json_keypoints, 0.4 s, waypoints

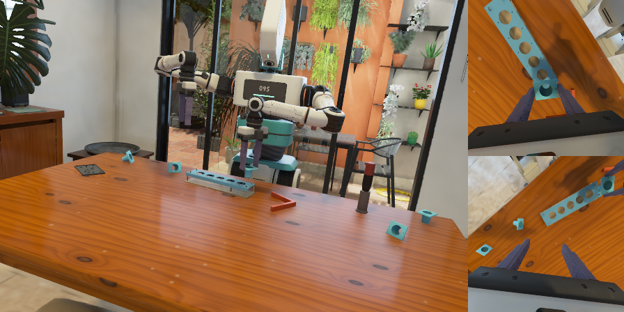R 401 -269 278, 0 0 -100, 71 71 0, 84. L 391 39 129, -1 -1 -100, -86 51 1, 60. Base. Camera 1725 430 500, -92 -32 -23, -35 93 10
{"right": {"points": [401.3, -269.7, 398.4, 364.4, -306.1, 278.2, 438.2, -232.4, 278.5]}, "left": {"points": [392.3, 39.6, 249.3, 356.4, 59.2, 129.5, 425.4, 18.1, 129.0]}, "base": [0.0, 0.0, 0.000]}

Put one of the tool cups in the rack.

{"right": {"points": [401.3, -269.7, 398.4, 364.4, -305.9, 278.2, 438.2, -232.3, 278.5]}, "left": {"points": [371.5, -111.7, 253.5, 334.1, -107.5, 133.5, 407.6, -121.3, 133.5]}}
